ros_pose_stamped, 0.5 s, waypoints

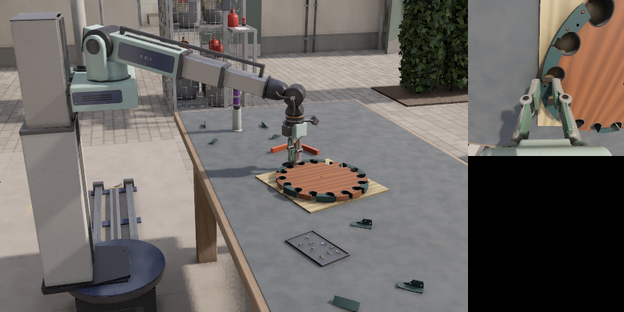R 678 -341 47, 2 -3 -100, 39 -92 3, 20. Base. Camera 107 -1971 728, 20 91 -37, 98 -21 -1
pose: {position: {x: 0.6780, y: -0.3413, z: 0.0467}, orientation: {x: 0.980, y: 0.200, z: 0.009, w: 0.015}}
gripper: {position: 0.0200}
base: {forward: 0.0000, left: 0.0000, turn_left: 0.000}

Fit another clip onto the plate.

pose: {position: {x: 0.6794, y: -0.3436, z: 0.0413}, orientation: {x: 0.980, y: 0.200, z: 0.009, w: 0.015}}
gripper: {position: 0.0350}
